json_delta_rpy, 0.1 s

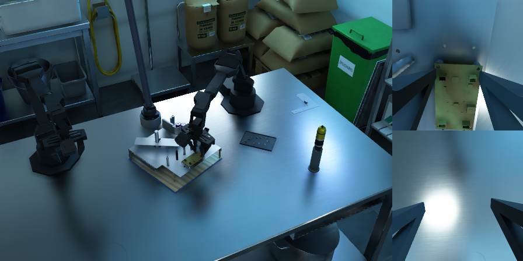R 322 -425 200, 0 0 -100, 1 100 0, 66. L 387 71 90, 0 -1 -100, 93 36 0, 43. Camera 1635 -504 1308, -71 32 -63, 42 91 -1

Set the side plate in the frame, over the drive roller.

{"left": {"position": {"x": 0.1, "y": -0.7, "z": 3.5}, "rotation": {"roll": 0.0, "pitch": 0.1, "yaw": 0.0}}}
